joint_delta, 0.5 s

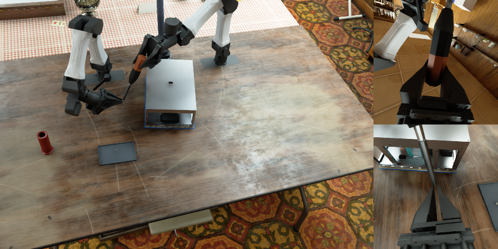R joints -29 13 125 67 40 47, 304 -263 851, 14 80 -58, 98 -6 17, 9. L joints 68 5 118 -39 101 6, 284 -178 1025, 54 -83 10, 84 53 -13, 34. Camera 1401 -410 2071, -58 25 -78, 29 95 9

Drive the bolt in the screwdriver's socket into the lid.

L500500500500500500490
